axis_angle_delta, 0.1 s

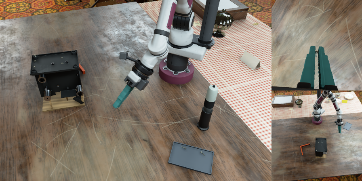R 448 -82 150, 45 -40 -80, -86 4 -50, 6. Camera 1024 250 795, -68 -31 -66, -42 91 1

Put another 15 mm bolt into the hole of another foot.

position: 0.4 -4.9 1.6; rotation: -1.00 0.01 0.00 10.5; gripper: 0.0
